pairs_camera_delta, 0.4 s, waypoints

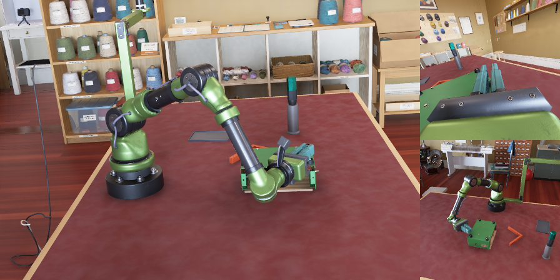R 261 27 1507, 60 -41 69, 79 14 -60, 11. Camera 680, -8 -94 -34

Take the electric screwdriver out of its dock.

position x=-6 y=-45 z=+39 rotation rx=-5.3 ry=-13.0 rz=-1.0 grip=+20
